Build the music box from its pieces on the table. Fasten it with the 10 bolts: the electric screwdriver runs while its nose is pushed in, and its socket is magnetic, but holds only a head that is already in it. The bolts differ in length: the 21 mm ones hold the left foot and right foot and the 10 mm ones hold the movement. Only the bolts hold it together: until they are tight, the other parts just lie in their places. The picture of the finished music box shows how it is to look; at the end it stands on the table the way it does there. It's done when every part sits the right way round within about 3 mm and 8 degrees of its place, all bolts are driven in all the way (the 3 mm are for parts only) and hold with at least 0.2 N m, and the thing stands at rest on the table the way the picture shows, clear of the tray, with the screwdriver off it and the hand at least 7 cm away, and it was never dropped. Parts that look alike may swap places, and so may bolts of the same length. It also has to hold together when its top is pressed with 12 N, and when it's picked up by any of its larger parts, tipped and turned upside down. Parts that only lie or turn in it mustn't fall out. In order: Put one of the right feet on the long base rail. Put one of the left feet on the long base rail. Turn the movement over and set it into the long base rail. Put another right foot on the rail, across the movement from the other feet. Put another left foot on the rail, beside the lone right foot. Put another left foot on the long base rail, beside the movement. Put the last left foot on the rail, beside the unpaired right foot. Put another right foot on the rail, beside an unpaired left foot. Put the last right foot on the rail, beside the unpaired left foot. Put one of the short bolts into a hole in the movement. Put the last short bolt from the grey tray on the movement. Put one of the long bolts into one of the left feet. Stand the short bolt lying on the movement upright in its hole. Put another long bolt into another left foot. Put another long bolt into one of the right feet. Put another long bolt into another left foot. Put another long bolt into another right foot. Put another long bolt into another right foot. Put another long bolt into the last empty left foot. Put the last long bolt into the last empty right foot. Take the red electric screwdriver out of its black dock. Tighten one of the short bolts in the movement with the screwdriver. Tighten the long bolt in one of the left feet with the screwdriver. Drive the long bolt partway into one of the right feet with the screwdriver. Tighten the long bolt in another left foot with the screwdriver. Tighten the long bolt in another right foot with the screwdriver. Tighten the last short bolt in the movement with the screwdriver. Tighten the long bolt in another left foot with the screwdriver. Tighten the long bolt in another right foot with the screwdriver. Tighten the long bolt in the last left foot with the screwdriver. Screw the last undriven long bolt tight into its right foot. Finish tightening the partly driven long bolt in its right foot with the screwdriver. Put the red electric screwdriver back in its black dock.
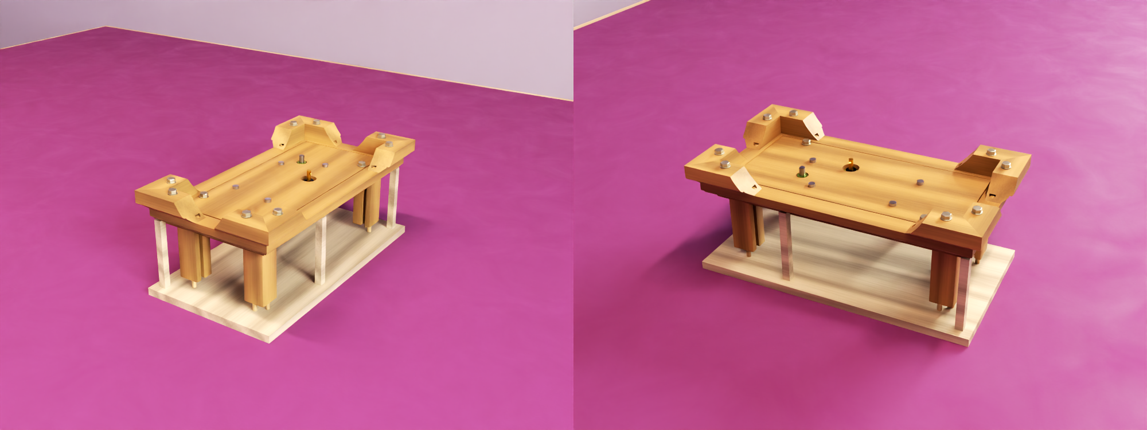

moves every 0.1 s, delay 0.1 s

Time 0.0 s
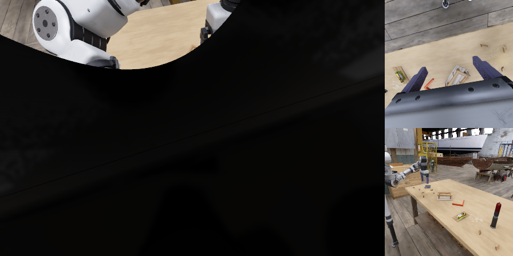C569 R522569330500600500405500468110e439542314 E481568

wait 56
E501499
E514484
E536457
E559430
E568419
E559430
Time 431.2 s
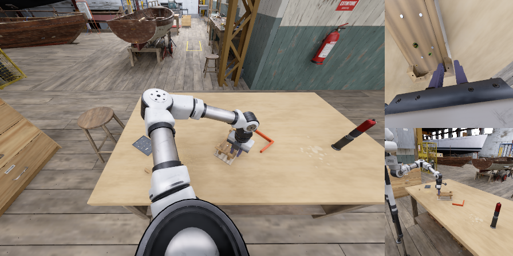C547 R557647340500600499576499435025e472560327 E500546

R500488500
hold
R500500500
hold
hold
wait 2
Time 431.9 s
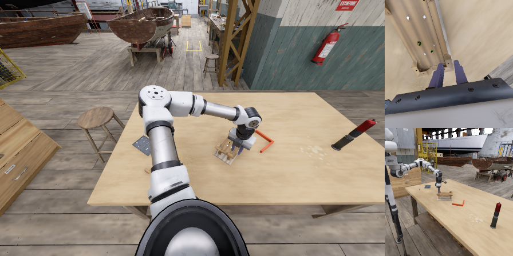C547 R557643340500600499576499435025e471558326 E500546

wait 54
R497495500500501500500
R491487499500503500500
R481482499500507499509
R468483498500512499500
R458487496500516500515
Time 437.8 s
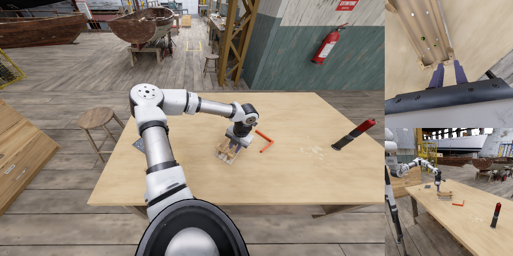C547 R551637340501600499571499429025e466555324 E500546

R454491495500518500500
R453495494500518500512
R451498495500517501500
R450501495500517501500
R450502494499517500500
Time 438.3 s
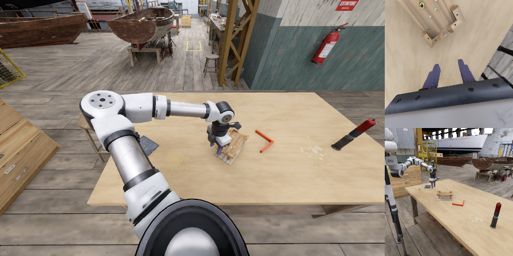C547 R526634337501600500545500411044e445553310 E500546

R450503493499517500500
R450503494500516500500
R451503494500516501500
R451505494500517501500
R450506495500517500500
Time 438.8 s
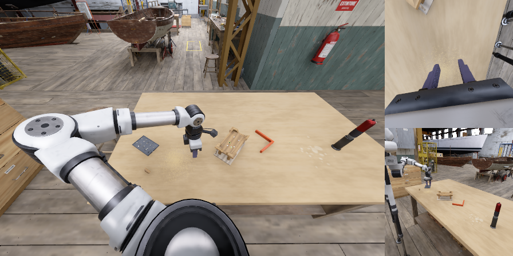C547 R499635334500600500515499401044e426554289 E500546

R449506496500516500500
R450508496500516501500
R452511495500517501500
R453513494500517500500
R453514494500517500500
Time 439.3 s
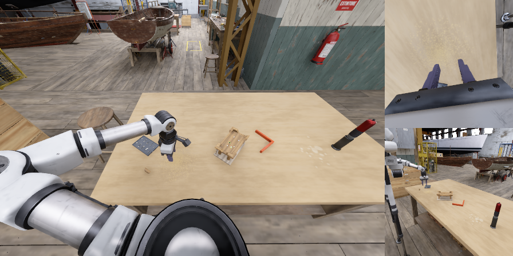C547 R472640331500600500484500401044e415558268 E500546

R453515495500517501500
R453518495500517501500
R455521496500516500500
R458524497500516500500
R467524497500513501500
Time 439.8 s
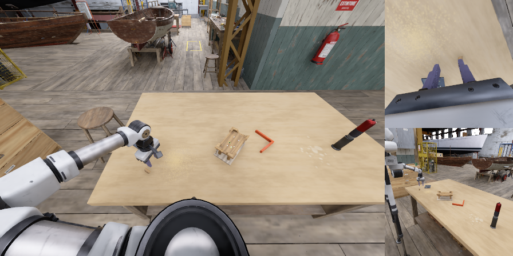C547 R448650329501600500455500411044e411563252 E500546

R480522497500507501500
R491516498
R497508500
R499501500500500500500
hold
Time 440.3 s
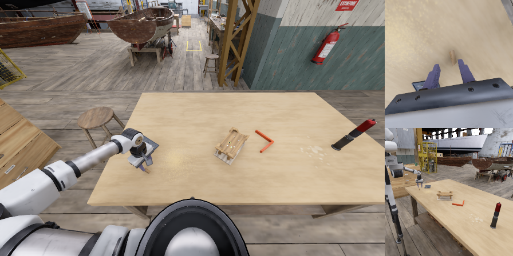C547 R440658328500600500447500415044e410568248 E500546

R500500500
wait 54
R500502500
R500510499500499500500
R501518498500498500500
R501518499
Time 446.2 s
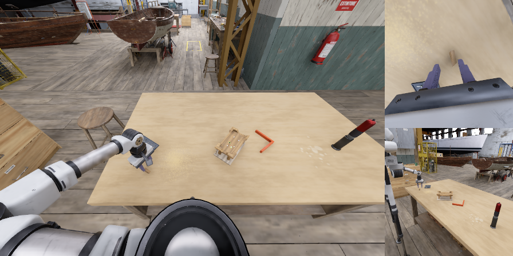C546 R440660328500600500447500415044e410569249 E500546

R501514500
R501507501
R501501502
R502497503
R502496504
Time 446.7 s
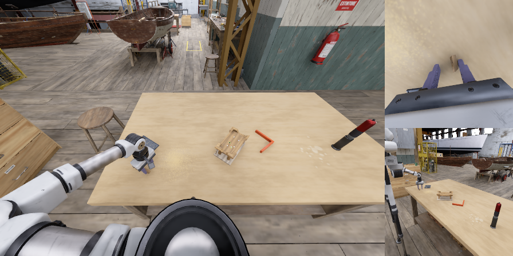C547 R440666328500600500448500415044e410572250 E500546

R503497505
R503497505
R503498505
R503499505
R503500505
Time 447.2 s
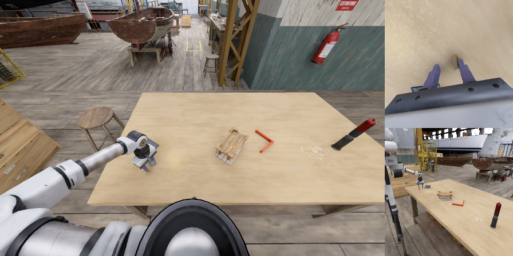C547 R442664330500600500448500415044e410572252 E500546

R502501503
R497504495
R493507489
R494508490
R497507494
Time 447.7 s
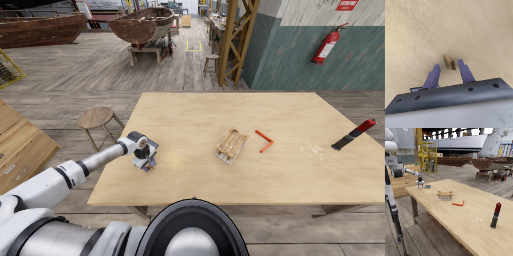C546 R441666329500600500448500415044e410573251 E500546

R498504496
R498501496
R498498497
R498497497
R498497497
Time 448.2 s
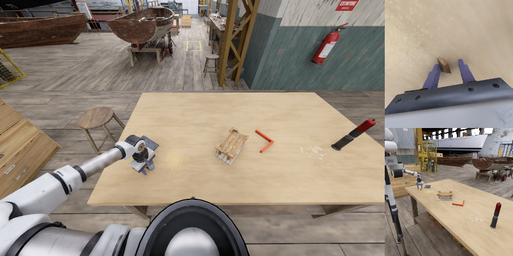C546 R440667327500600500448500415044e410573249 E500546

R498497496
R497497496
R498497497
R499494502
R501491506500500500496
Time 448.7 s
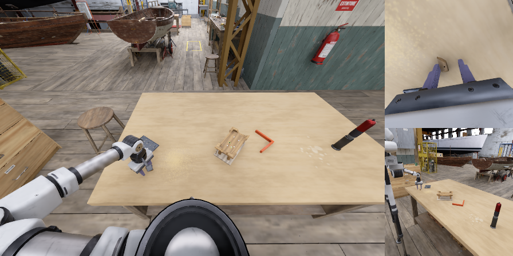C547 R439665325500600500448500415044e410571247 E500546

R502491509
R502493509
R501496506500500500506
hold
hold
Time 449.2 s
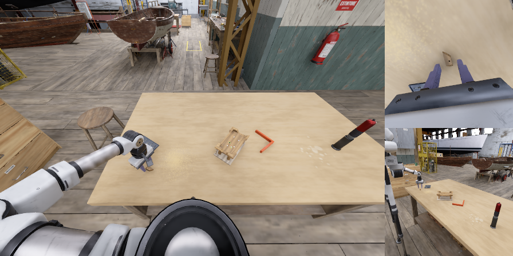C547 R439662329500600500448500415040e410570250 E500546

hold
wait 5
Re507465514
hold
hold
hold
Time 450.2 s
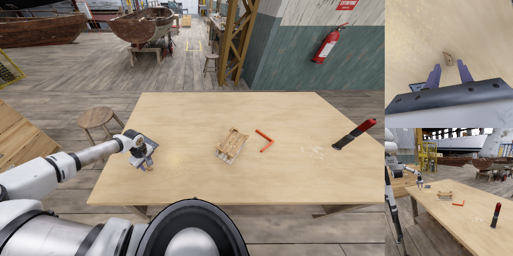C547 R439661329500600500448500415040e412560253 E500546

hold
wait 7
R500501500500500500492
R499507500
R499513500
R500514500
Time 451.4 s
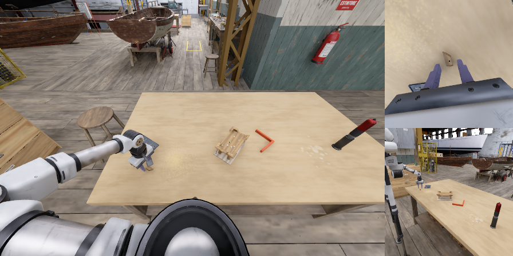C546 R439663329500600500448500415040e411562254 E500546

R500511500500500500470
R500506500
hold
R500502500
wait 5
Re501494504
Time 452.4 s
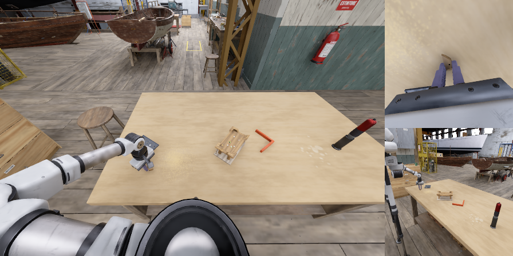C546 R439666329500600500448500415016e411564255 E500546

hold
hold
hold
hold
R500501500
R502494502
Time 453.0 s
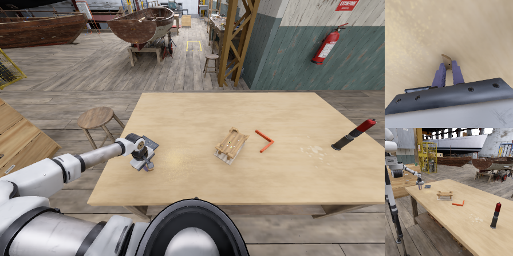C546 R439667329500600500448500415016e411563256 E500546

R506483503
R517473507500501500500
R530469511
R539472514500501500500
R544477516500502500500
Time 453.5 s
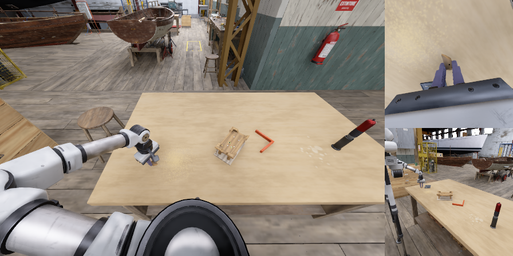C546 R448656332500600500447500415016e413557258 E500546

R547481517
R549484518500501500500
R549486517500502500500
R549486515
R550487514500501499500
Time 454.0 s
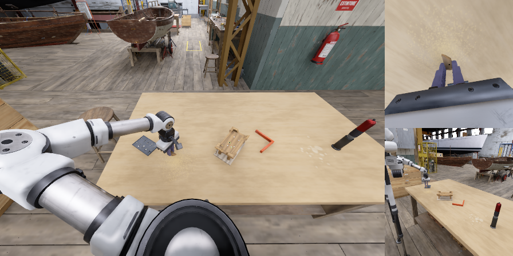C547 R474646341499600500445500417016e419552276 E500546

R551490514500502499500
R552492516
R551493518500501500500
R551494519500502500500
R552495520
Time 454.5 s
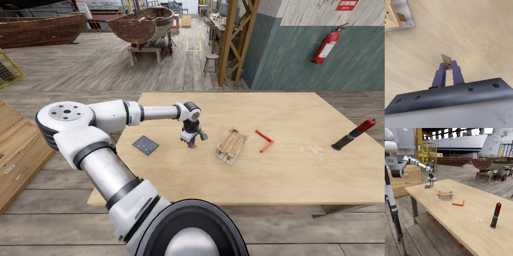C547 R501641350500600500443500418016e432551296 E500546

R551495519501502500500
R550495517
R549495516
R548497517500501499500
R548498518500502500500
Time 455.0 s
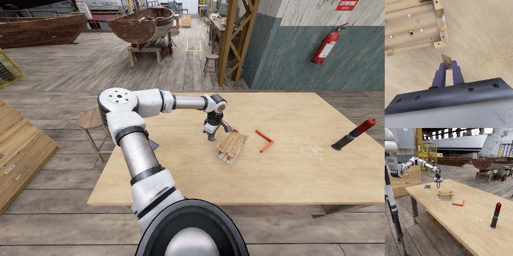C547 R528639359500600500441500419016e451554315 E500546

R548498519500502500500
R549498518501502500500
R550499517
R550500517501502499500
R549502517
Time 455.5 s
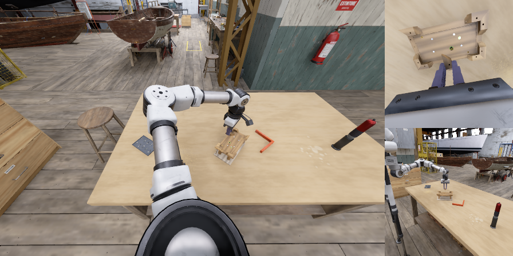C547 R555638369500600500438500421016e474558327 E500546

R548506516500502500500
R545511515
R535514512501501500500
R523516508
R511511505
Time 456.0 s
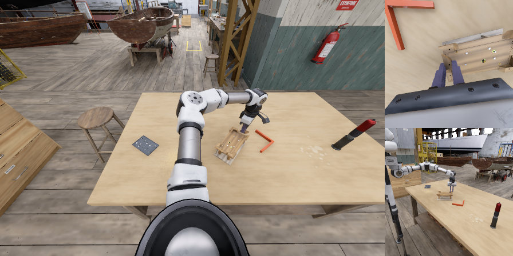C547 R577643376500600500436499423016e499566333 E500546

hold
hold
hold
R500500500500501500500
hold
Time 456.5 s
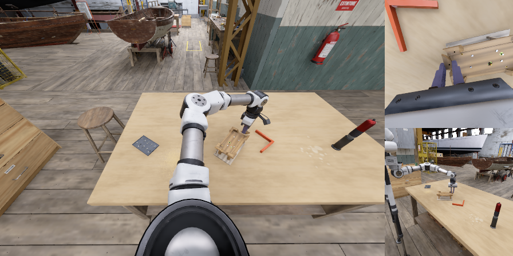C547 R579645377500600500436500423016e502568333 E500546

hold
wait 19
R501502498
R502506496
R502508497
R501507498
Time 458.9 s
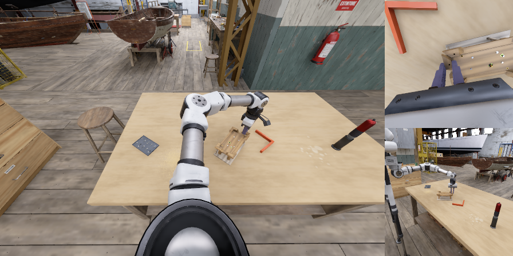C547 R580646376500600500435500424016e502569333 E500546

R500505499
R500505499
R500504500
R500503500
R500502500
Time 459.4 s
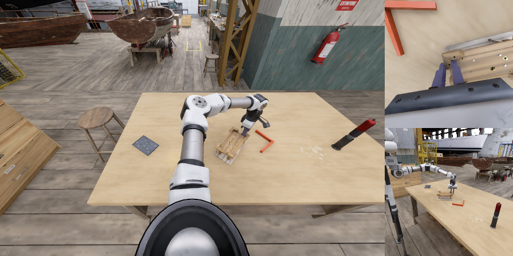C547 R580649376500600500435500424016e502570333 E500546

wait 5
R500500500500500500514
R500501500500500500509
R500498500
R500493500
R500486500
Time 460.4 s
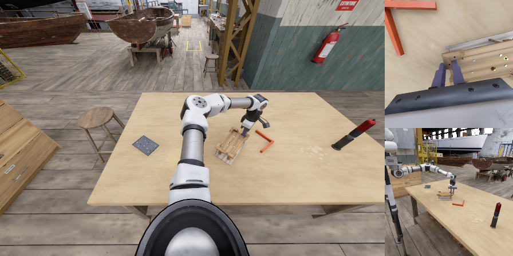C547 R580649376500600500435500424024e502570333 E500546

R500482500
R500485500
hold
hold
hold
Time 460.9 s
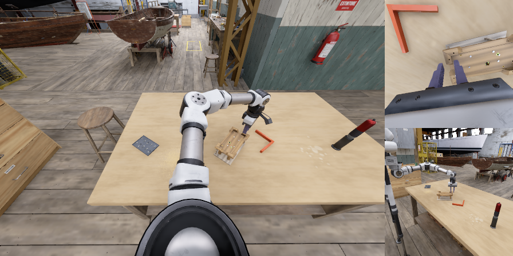C547 R580642376500600500435500424025e502567333 E500546

R500500500
Re499504501
hold
hold
hold
hold
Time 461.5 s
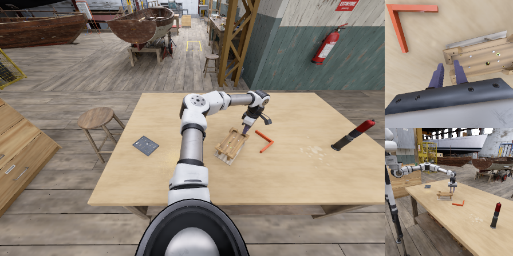C547 R580643376500600500435500424025e501569333 E500546

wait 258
R498498500500499500500
R491491500501497499500
R482485500503495498496
R470484501505490496500
R461488502506486495493
